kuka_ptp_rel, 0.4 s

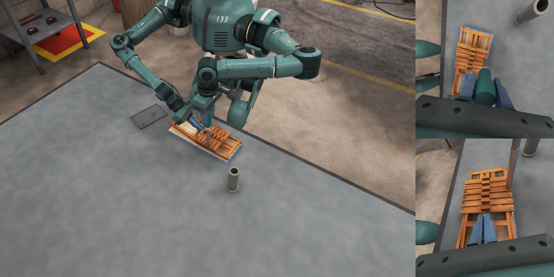R joints 74 18 -100 95 -81 34 -36, 378 128 809, -13 72 -68, 98 17 0, 2. L joints 111 49 -106 109 -77 86 -32, 431 207 961, -1 1 -100, 100 1 -1, 34. Torso joints 336. Base. Camera 1038 621 1704, -53 -37 -76, -57 82 0

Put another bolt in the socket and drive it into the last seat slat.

R: PTP_REL {A1 -0.11, A2 -0.08, A3 0.06, A4 -0.25, A5 0.13, A6 0.06, A7 -0.25}
R: GRIP(0.4)
L: GRIP(0.0)
